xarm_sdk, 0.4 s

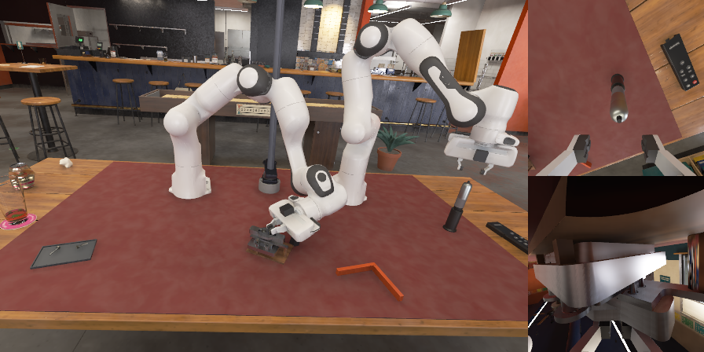R 434 -14 80, 40 -88 -27, 92 38 10, 11. L 273 708 257, -1 0 -100, 50 87 0, 55. Camera 1167 -93 597, -91 5 -41, 3 100 6
right.set_servo_cartesian([433.8, -13.6, 80.3, 160.0, 73.3, 93.4])
right.set_gripper_position(112)
left.set_servo_cartesian([272.7, 707.9, 256.6, -179.9, -0.4, 149.9])
left.set_gripper_position(582)

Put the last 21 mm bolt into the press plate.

right.set_servo_cartesian([433.7, -13.7, 78.7, 159.9, 73.4, 93.4])
right.set_gripper_position(72)
